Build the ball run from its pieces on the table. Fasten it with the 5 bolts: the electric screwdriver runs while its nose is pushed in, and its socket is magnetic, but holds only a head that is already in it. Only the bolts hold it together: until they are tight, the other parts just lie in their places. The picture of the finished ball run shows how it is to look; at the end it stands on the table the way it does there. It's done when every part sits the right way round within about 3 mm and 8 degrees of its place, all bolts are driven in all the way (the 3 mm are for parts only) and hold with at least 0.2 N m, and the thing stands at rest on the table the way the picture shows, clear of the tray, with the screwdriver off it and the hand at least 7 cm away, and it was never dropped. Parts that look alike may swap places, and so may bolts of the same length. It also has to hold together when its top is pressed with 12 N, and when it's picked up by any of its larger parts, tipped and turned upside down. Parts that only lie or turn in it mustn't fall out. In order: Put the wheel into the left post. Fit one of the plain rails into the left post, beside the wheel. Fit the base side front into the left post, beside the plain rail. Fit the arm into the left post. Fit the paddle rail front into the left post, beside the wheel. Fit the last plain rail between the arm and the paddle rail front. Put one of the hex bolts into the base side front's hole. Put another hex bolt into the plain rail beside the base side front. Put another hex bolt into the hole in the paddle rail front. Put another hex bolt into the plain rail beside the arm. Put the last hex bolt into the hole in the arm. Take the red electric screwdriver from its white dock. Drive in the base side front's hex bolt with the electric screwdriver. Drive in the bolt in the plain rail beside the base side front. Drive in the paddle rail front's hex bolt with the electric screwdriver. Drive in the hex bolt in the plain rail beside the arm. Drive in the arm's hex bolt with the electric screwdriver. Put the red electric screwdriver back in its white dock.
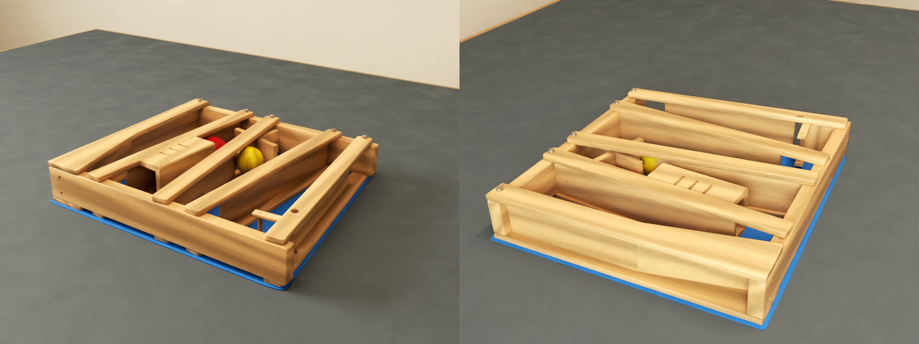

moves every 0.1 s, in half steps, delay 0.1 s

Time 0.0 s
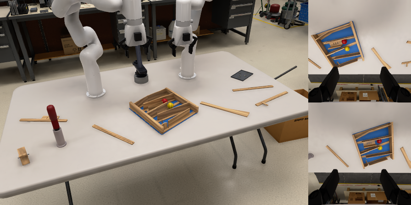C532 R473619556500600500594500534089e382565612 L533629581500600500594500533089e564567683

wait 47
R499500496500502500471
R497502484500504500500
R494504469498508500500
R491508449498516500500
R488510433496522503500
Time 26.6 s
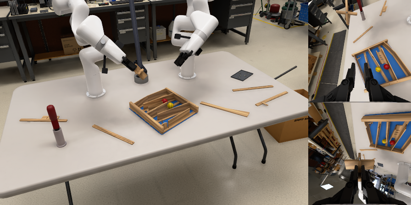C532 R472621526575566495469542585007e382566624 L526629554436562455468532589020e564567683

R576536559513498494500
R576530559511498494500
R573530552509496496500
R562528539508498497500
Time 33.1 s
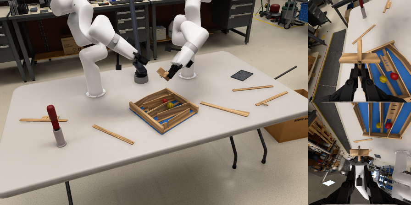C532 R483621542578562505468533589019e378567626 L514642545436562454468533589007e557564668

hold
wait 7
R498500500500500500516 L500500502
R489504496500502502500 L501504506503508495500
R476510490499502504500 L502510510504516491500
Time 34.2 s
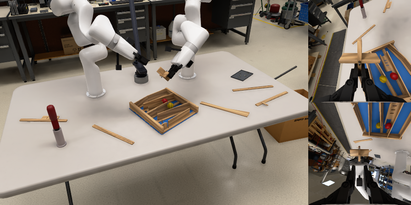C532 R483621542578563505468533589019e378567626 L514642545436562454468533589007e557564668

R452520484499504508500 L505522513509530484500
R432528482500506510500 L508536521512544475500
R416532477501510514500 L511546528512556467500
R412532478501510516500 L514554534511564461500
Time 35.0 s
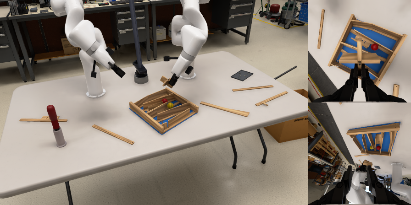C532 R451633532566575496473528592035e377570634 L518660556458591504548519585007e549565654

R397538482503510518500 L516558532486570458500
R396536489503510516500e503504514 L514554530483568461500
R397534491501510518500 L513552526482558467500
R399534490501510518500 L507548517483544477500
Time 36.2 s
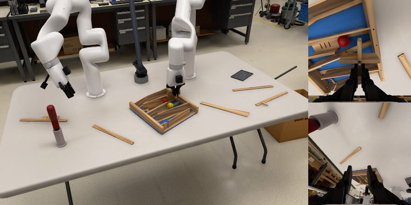C532 R386657528535593491486515598035e384568634 L523680564500600501594500533007e545566652

R401536512503510518500
R405536512505510517500
R399536515505510517500
R399534517505510517500
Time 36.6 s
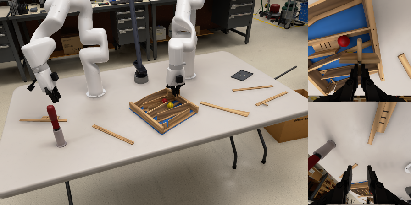C532 R365664530524597492492511599035e386566629 L523680564500600501594500533007e545566652

R394538522505510517500
R401540524507510515500
R399540527507512517500
R405536524507510517500
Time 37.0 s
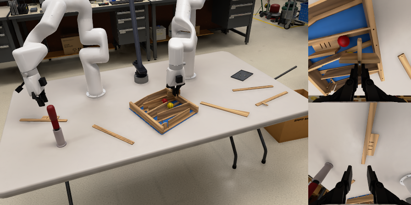C532 R343672535513599495498505600035e387565620 L523680564500600501594500533007e545566652

R411538523507510515500
R415540522505510513500
R432548519504506511500
R454550513504504509500
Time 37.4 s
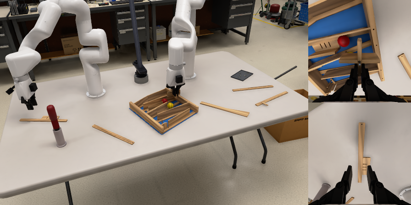C532 R325680540503600499505501600035e386565608 L523680564500600501594500533007e545566652

R476550504
R488540502
R498526498
R500514498
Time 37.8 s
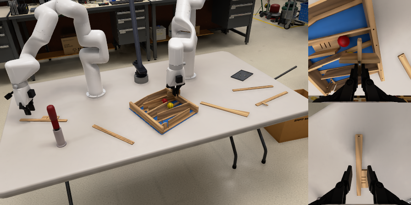C532 R320690542500600500506500600035e385566596 L523680564500600501594500533007e545566652

R502506498
R502502498
hold
hold
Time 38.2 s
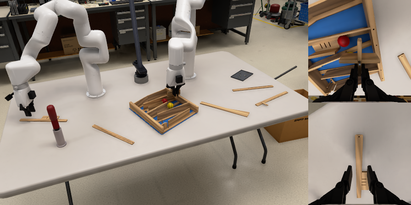C532 R320691541500600500506500600035e385567594 L523680564500600501594500534007e545566652

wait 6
L500502500
L502508500
L502520500
L502536500
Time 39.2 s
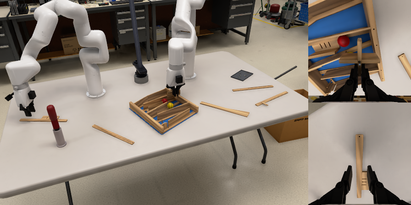C532 R320691541500600500506500600035e385567594 L523681564500600501594500533007e545566652

L500546500
L500550500
L500540498500500500500
L502526498e481508485
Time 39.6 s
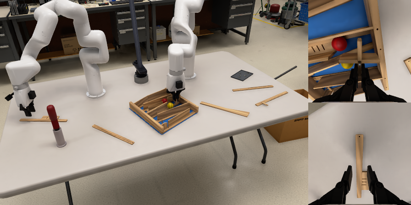C532 R320691541500600500506500600035e385567594 L523690564500600501594500533007e542568647

L501510496
hold
hold
hold
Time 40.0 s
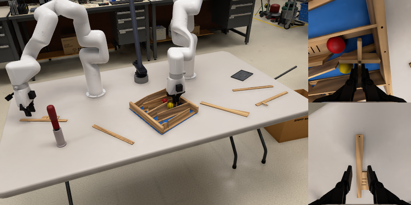C532 R320691541500600500506500600035e385567594 L523693563500600502594500533007e539569644

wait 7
L500502500
hold
L500504500
hold
L502502500
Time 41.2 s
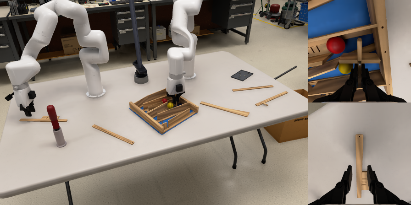C532 R320691541500600500506500600035e385567594 L523694563500600502594500533007e539569644

hold
hold
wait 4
L498502500
hold
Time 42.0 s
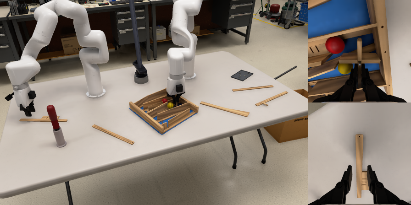C532 R320691541500600500506500600035e385567594 L523694563500600502594500533007e539569644

L500504502
hold
L502504502
hold
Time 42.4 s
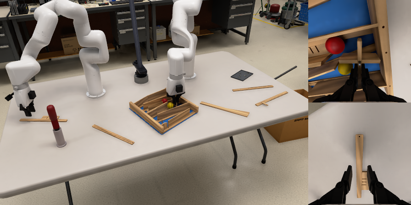C532 R320691541500600500506500600035e385567594 L523694563499600501594500534007e539569644

L500504502
L500504502
L498504502
hold
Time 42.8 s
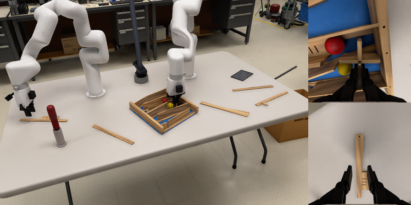C532 R320691541500600500506500600035e385567594 L523695563499600501594500534007e539569643

L498504500
L500504500
hold
L502504500
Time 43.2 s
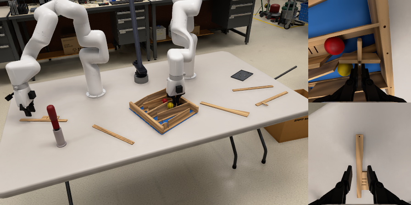C532 R320691541500600500506500600035e385567594 L523695563500600502594500533007e538569643

hold
L500502502
hold
hold
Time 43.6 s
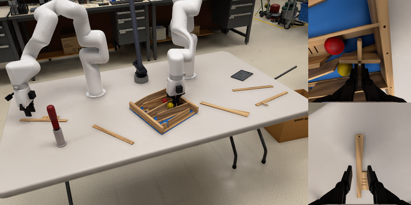C532 R320691541500600500506500600035e385567594 L523695563500600501594500534007e538569643

hold
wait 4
Le535498490
hold
hold
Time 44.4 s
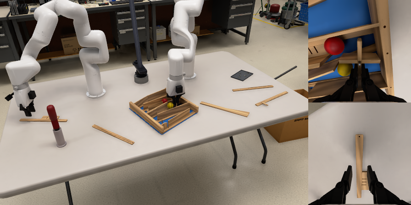C532 R320691541500600500506500600035e385567594 L523695563500600502594499534007e541569642

hold
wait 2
L500500500
L500498500500502500514
L500498500500502500508
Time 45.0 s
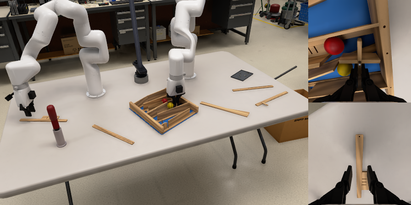C532 R320691541500600500506500600035e385567594 L523695563500600501594500533007e543569642

hold
L498498498
L495496497
L495492497
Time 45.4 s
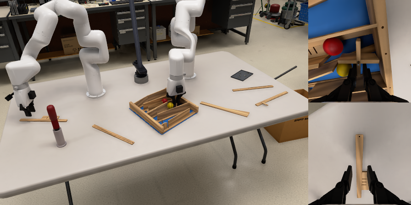C532 R320691541500600500506500600035e385567594 L524695564500600502594500533014e543569642

L496482499
L498470498
L500462498
L502456500
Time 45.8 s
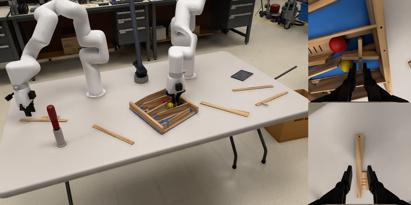C532 R320691541500600500506500600035e385567594 L523691563500600501595500533015e543568644

L502448498
L502444500
L500448500
L500464500
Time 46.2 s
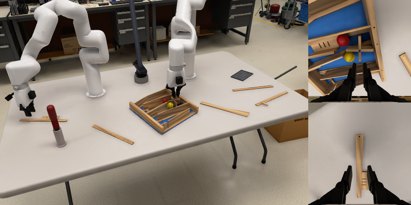C532 R320691541500600500506500600035e385567594 L523680563499600501594500533015e546566650

L502482502
L502490500
hold
hold
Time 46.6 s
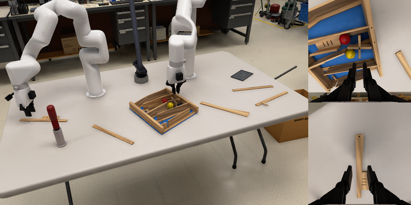C532 R320691541500600500506500600035e385567594 L523676563500600501595500533015e547565653

L500502500
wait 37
R500506500
R502518500
R502532502
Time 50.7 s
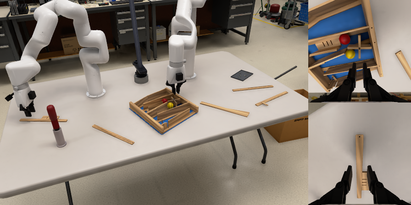C532 R320692541500600500506500600035e385567593 L523676563500600501594500533015e547565653

R502544502500502500500
R500544502e498516456
R502536502
R498520502
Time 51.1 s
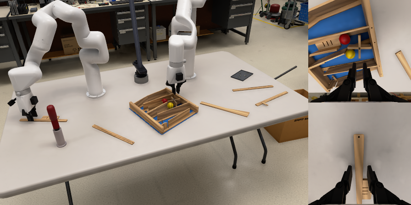C532 R320700541500600500507500600035e385570586 L523676563500600501595500533015e547565653

R500508500
R500504498
hold
hold
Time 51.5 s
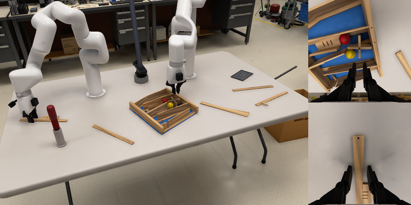C532 R320702541500600500507500600035e384571583 L523676563500600501594500533015e547565653

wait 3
R500502500
R500504498
hold
hold
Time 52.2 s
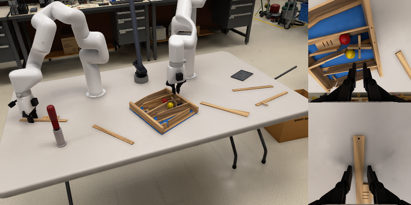C532 R320702541500600500507500600035e384571583 L523676563500600501594500533015e547565653

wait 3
R500502500
R502500500500500500490
R502500500500500500474
hold
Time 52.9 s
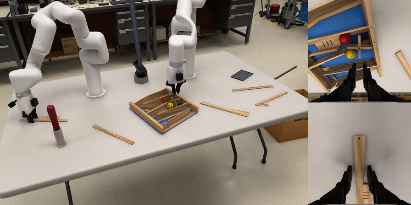C532 R320702541500600500507500600034e384571583 L523676563500600501594500533015e547565653

hold
hold
hold
hold
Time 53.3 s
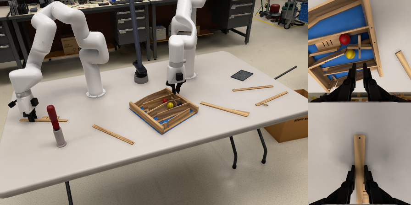C532 R320702541500600500507500600019e384571583 L523676563500600501594500533015e547565653

R500494502
R500484502
R500466498
R500456498
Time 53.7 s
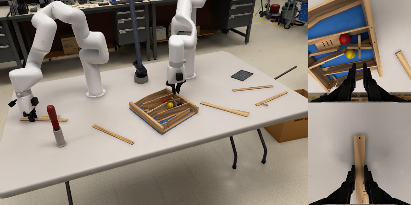C532 R320701541500600500507500600019e385570584 L523676563500600501594500533015e547565653

R500460500
R500472502
R502486502
hold
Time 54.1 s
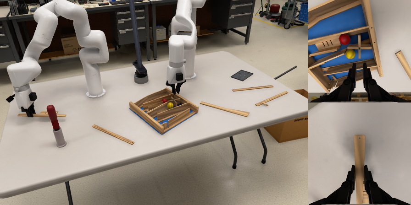C532 R320693541500600500507500600019e386567592 L523676563500600501594500533015e547565653

hold
hold
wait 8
R508498499500496500500 L504498501500498500500
R519496494500488500500 L513496504500494500500
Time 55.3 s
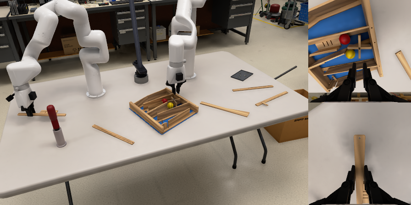C532 R320692541500600500507500600019e386567592 L523676563500600501595500533015e547565653

R539488493500476500500 L530490507500486500500
R561480491500464500500 L547482514500480500500
R581474489500452500500 L566474518500472500500
R595476486502442500500 L581472522500464500500
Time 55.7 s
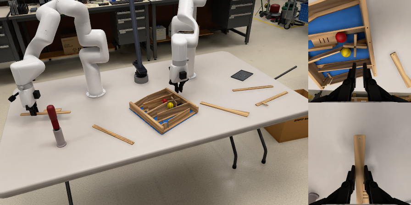C532 R328690540499600500491500600019e387565600 L529674565500600501591500541015e548565657

R601474485502438500500 L590474524500460500500
R605470483500438498500 L591474528500462500500
R607470482500440498500 L591474530500462500500
R603474483500440498500 L591474532502460500500
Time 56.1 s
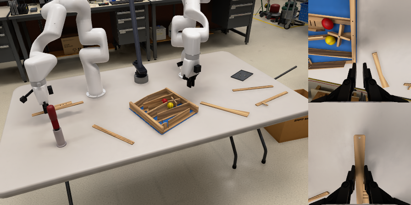C532 R349684537499600500450500586019e387564616 L547669570499600500577500564015e553564667

R603482487502440500500 L590474534502460498500
R606484493502440500500 L592472536500460498500
R610492500500442500500 L588472537500460500500
R606500503500444498500 L586472537500460500500
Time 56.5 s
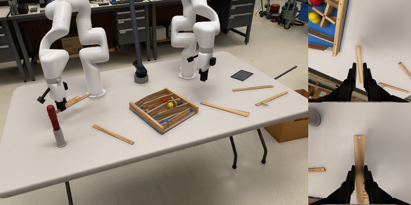C532 R371680534499600500417499556019e386565624 L566663577499600500555500583015e554564676

R609506506502444498500 L585468539502460500500
R607502507500444498500 L583468542502460498500
R607500509500444498500 L581468542500460498500
R608496511500444498500e486500488 L577470543500462500500
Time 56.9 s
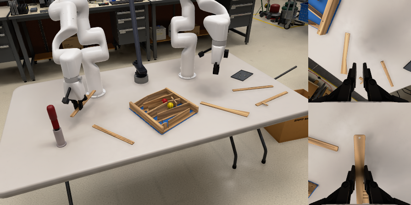C532 R394680535499600500402499518019e384566626 L584656585499600500529500596015e554566684

R608498513500442500500 L568476540502466500500
R608500515500442498500 L551484531502474500500
R603502518502446498500 L530494521502484500500
R602500522500446498500 L516496511500492498500
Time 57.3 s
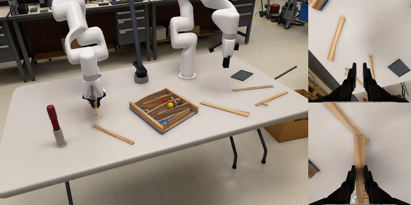C532 R417680538499600499403499476019e382566623 L598652594499600500505500600015e552566687

R605498527500444500500 L507498505
R602498532500444500500
R603500532500444498500 L500500500
R603504530502444498500
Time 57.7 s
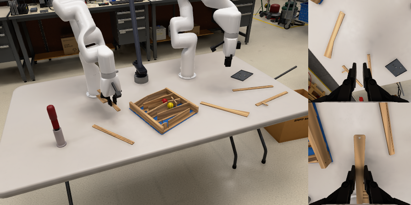C532 R438680543499600499420499440019e385565617 L600651595500600500501500600015e552567688

R603504530502444500500
R601500530500442500500
R596498537500444498500
R602496544500442498500
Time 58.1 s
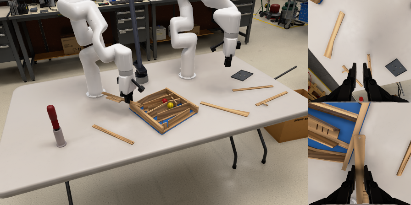C532 R460680550499600500451499413019e393564611 L600651595500600500501500600015e552567688

R599496549500442500500
R593498552500440500500
R591500550500440498500
R595504554500440498500
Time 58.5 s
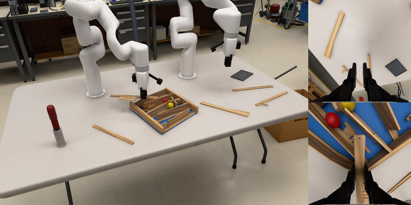C532 R480680560500600500492500400019e403564607 L600651595500600500501500600015e552567688

R593504554500442500500
R591500554500444500500
R580506546500452498500
R559522534500464500500
